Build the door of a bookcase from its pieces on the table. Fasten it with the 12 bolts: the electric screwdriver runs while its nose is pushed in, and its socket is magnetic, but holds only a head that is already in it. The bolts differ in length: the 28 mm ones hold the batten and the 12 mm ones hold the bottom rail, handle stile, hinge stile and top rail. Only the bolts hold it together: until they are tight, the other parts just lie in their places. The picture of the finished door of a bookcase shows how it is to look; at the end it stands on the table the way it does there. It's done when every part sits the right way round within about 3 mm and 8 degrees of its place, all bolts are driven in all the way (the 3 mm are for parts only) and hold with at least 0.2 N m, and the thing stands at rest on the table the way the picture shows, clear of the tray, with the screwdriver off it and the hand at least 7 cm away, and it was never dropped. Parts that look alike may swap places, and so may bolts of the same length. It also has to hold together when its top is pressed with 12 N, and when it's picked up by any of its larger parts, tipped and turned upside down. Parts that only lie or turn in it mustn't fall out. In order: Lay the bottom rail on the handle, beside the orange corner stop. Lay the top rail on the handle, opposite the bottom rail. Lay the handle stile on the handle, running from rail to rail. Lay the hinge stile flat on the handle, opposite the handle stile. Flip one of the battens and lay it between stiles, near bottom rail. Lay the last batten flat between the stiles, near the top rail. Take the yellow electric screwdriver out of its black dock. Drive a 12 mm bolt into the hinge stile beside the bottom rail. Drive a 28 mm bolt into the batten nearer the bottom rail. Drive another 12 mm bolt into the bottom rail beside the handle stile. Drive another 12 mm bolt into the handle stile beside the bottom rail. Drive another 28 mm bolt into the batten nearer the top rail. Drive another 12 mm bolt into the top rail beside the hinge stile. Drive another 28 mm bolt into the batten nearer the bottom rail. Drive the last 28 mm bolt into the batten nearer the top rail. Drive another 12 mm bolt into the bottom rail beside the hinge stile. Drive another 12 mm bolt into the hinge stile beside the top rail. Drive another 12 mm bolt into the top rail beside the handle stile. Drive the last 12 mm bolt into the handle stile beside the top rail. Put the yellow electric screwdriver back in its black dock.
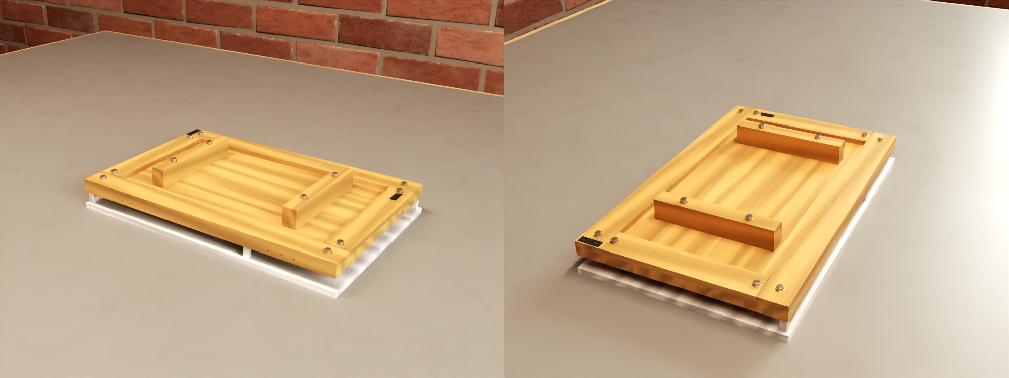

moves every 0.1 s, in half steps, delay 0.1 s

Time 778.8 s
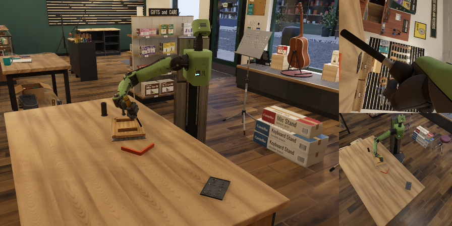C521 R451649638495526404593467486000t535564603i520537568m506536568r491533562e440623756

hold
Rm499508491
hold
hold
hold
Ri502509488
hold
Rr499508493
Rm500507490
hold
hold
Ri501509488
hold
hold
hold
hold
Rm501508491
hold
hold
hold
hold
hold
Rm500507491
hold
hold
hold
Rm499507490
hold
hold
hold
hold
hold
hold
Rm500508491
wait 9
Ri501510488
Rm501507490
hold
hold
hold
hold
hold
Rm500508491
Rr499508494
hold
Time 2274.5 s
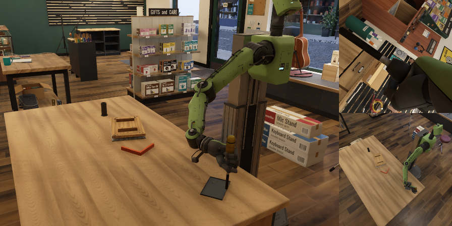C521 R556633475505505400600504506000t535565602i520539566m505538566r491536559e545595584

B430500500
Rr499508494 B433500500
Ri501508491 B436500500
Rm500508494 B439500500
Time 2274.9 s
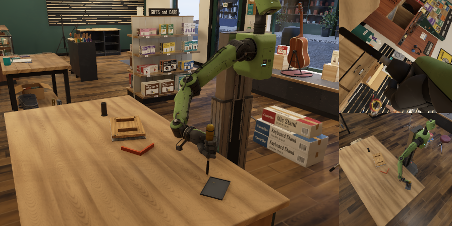C521 R541633501505505400600504506000t535565602i520539566m505538566r491536559e530595610

B443500500
B448500500
B452500500
B456500500
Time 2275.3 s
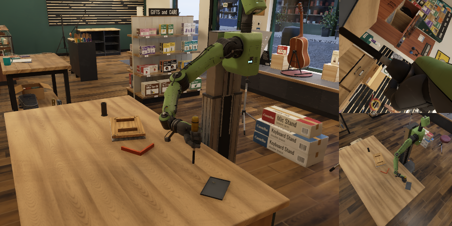C521 R529633522505505400600504506000t535565602i520539566m505538566r490536559e518595631

B461500500
B466500500
B472500500
B477500500
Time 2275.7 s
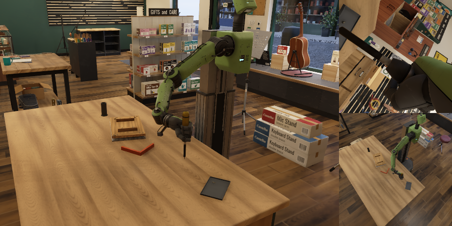C521 R521633536505505400600504506000t535565602i520539566m505538566r490536559e509595645

Rr499508495 B483500500
B488500500
B494500500
R500498500 B498500498
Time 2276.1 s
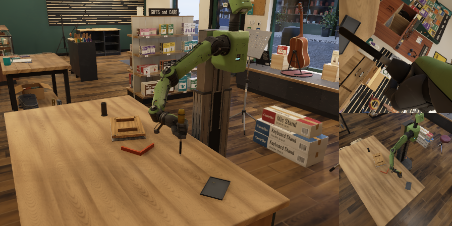C521 R517633543505505400600504506000t535565602i520539566m505538566r490536560e506595652

R492500501i501508492 B500500491
R474502506502502499500 B500500481
R453504513502504499500 B500500470
R441504520500506500500r499508494 B500500461
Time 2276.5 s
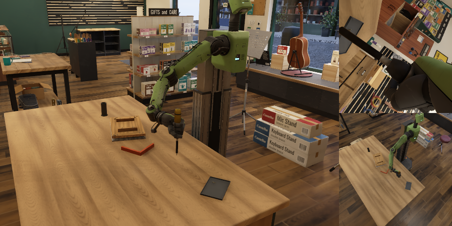C521 R510633545502505400600504503000t535565602i520539566m505538566r490536560e504595654

R440504522500506500500 B500500453
R445502525500506500500 B500500445
R450502527500506500500 B500500437
R454502530500506500500 B500500431
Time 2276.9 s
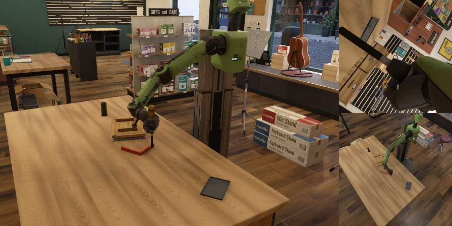C521 R476634564486505401599504486000t535565602i520539566m505538566r490536559e495595667

R461502531500506500500m500508495 B500500426
R468500528500506500500 B500500422
R476500525 B500500418
R481498523500504500500 B500500416
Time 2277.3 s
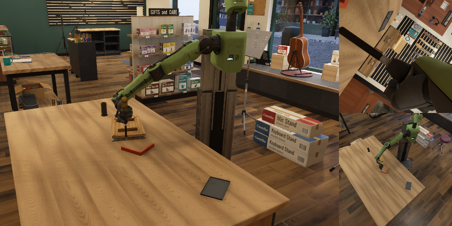C521 R436635601462504408592504462000t535565602i520539566m506538566r490536559e485595689

R488498518500504500500 B500500415
R492498512 B500500414
B500500416
R502498499 B500500419
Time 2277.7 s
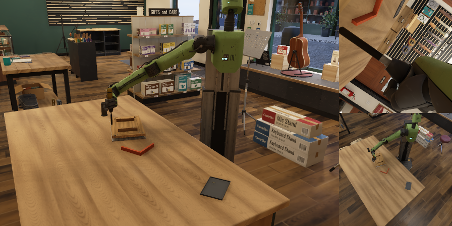C521 R408635648439504421579504439000t535565602i520539566m506538566r490536559e479595717

R504498490 B500500422
R508498482501500497500 B500500426
R509496475501498497500 B500500433
R510496466502496499500 B500500440
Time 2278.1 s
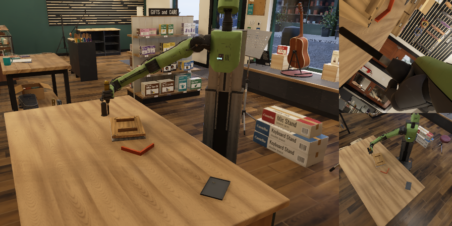C521 R396635692423504437563503423000t535565602i520539566m506538566r490536559e480595744

R510496457502494499500 B500500447
R510496451502494499500r500508494 B500500454
R509494449502494499500 B500501464
R511494443502494499500 B500501473
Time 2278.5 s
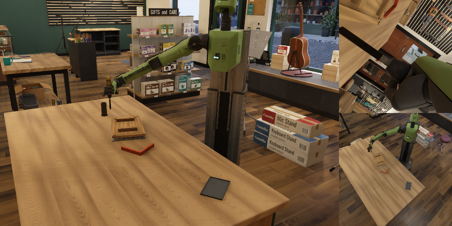C521 R394635716415504447553504415000t535565602i520539566m506538566r490536559e484595763

R514492440502494499500 B500501483
R515492437501494497500 B500501492
R516490439501494497500
R514492451502494499500
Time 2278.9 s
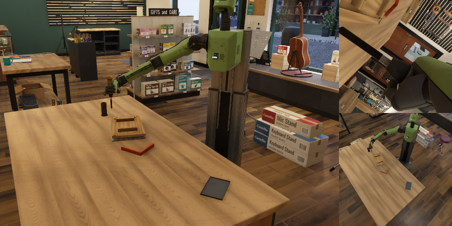C521 R395634715414505449551504414000t535565602i520539566m506538566r491536559e487595771

R511494469r499508495
R507496486
R504496494
hold
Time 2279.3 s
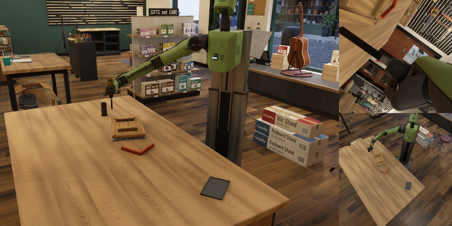C521 R397633708416505447554505416000t535565602i520539566m506538566r491536559e487595771

R502498499499498498500
hold
hold
hold
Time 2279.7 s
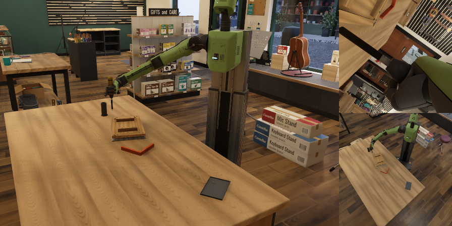C521 R398633707416505446554504416000t535565602i520539566m506538566r490536559e487595771

B500500500
R504502498
R506520493500504500500
R508540488500510500500i500508491
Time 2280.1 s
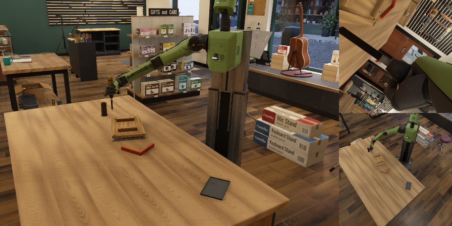C521 R398633707416505446554504416000t535565602i520539566m506538566r490536559e487595771

R511548485502512499500
R513542484502510499500
R509524490
hold
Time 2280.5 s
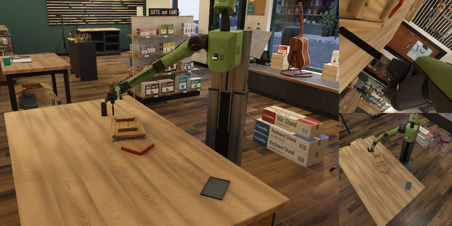C521 R400643705412504453548505412000t535565602i520539566m506538566r490536559e490601769

Rr499508494
hold
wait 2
Rm499508494
Ri501508492
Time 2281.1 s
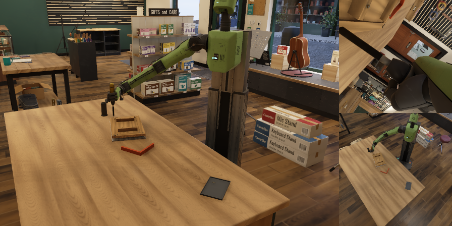C521 R400643705412504453547505412000t535565602i520539566m505538566r490536559e491602769

hold
hold
hold
Rm500508495
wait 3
Rm500508495
hold
Rr499508495
hold
hold
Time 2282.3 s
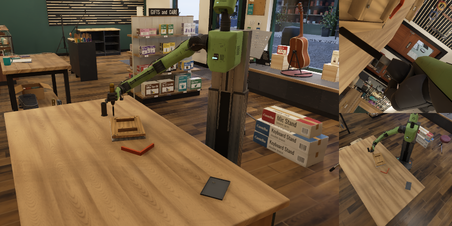C521 R400643705412504453547505412000t535565602i520539566m505538566r490536559e491602769

hold
hold
hold
hold
hold
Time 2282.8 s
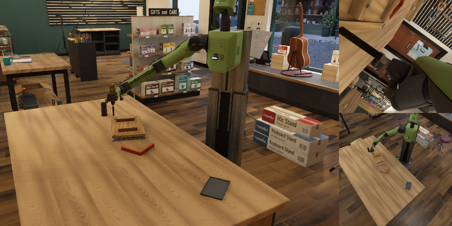C521 R400643705412504453547505412000t535565602i520539566m505538566r490536560e491602769

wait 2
Rr500508494
hold
Rm501508495
Ri501508492
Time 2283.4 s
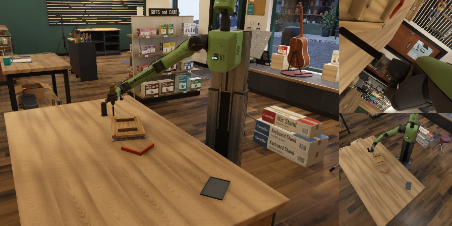C521 R400643705412504453547505412000t535565602i520539566m506538566r491536559e491602769

hold
hold
hold
Rm499508495
hold
Rr499508495
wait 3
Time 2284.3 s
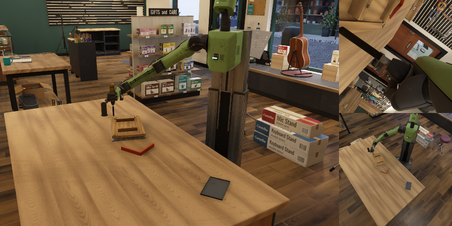C521 R400643705412504453547505412000t535565602i520539566m505538566r490536560e491602769

hold
hold
hold
Rm500508494
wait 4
Rr499508494
hold
hold
hold
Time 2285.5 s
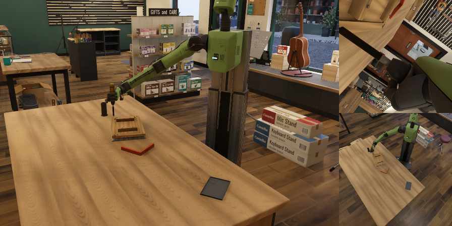C521 R400643705412504453547505412000t535565602i520539566m506538566r490536559e491602769

hold
Rm500508495
hold
hold
hold
Ri500508492
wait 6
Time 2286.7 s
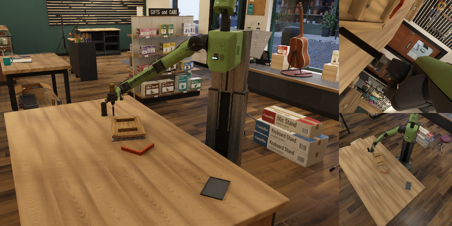C521 R400643705412504453547505412000t535565602i520539566m506538566r490536559e491602769

hold
hold
Rm499508495r499508495
Ri501508492
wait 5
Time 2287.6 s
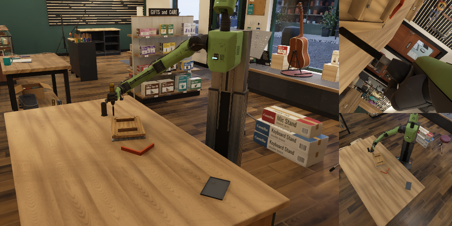C521 R400643705412504453547505412000t535565602i520539566m505538566r490536560e491602769

hold
Rm500508494
hold
hold
Rm501508495r500508494
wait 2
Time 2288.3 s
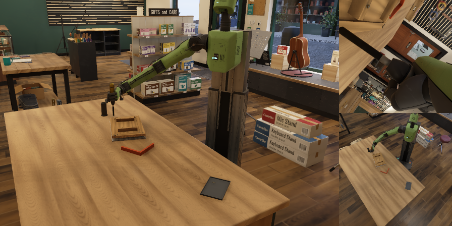C521 R400643705412504453547505412000t535565602i520539566m506538566r490536559e491602769

hold
hold
Rr499508494
Rm499508494
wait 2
Rm500508495
hold
Ri501508491
